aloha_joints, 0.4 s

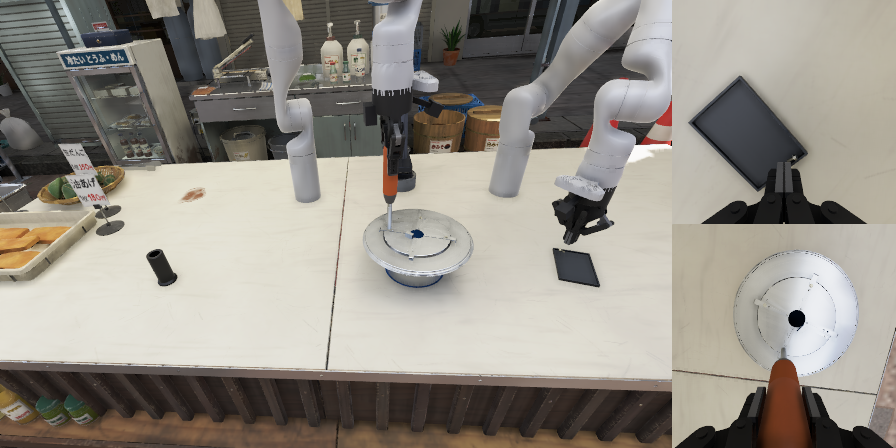R joints 17 21 -28 88 10 73 51, 406 -67 284, 1 1 -100, 99 13 1, 31. L joints -33 33 -36 126 37 32 26, 388 365 67, 0 0 -100, -84 -54 0, 0. Camera 1041 -112 574, -81 -11 -58, -8 99 -8
[-0.572, 0.580, -0.630, 2.195, 0.649, 0.563, 0.453, 0.00, 0.303, 0.362, -0.490, 1.538, 0.177, 1.276, 0.888, 0.37]

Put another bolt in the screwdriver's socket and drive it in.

[-0.572, 0.580, -0.630, 2.194, 0.648, 0.564, 0.453, 0.00, 0.302, 0.365, -0.488, 1.554, 0.180, 1.254, 0.888, 0.25]
